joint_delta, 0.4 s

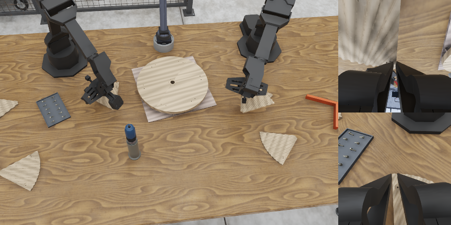R joints 37 20 111 -10 89 -12, 289 -343 800, -39 -51 -76, -79 61 0, 9. L joints 28 30 81 6 108 10, 362 286 852, -61 20 -77, -31 -95 -1, 3. Camera 1031 -111 1744, -54 8 -84, 11 99 2

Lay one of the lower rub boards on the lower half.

L659526463423519387497
